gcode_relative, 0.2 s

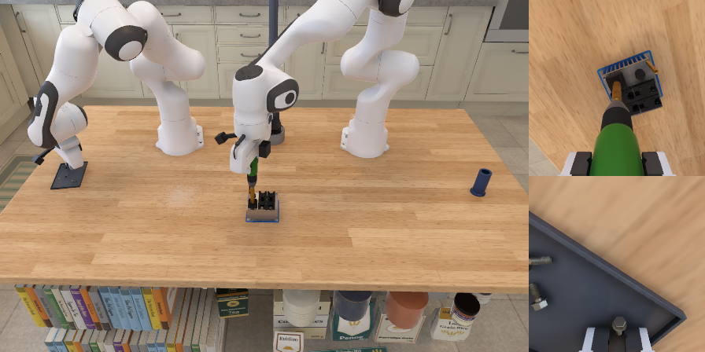R 214 -730 15, 1 0 -100, -70 -72 0, 11. L 452 -56 198, -1 0 -100, -93 36 1, 35. Camera 1416 6 894, -79 -2 -61, -2 100 0

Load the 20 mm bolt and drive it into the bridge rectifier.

T2 G91 G1 X0.0 Y0.0 Z0.0 A0.0 B0.0 C0.0 S0.0
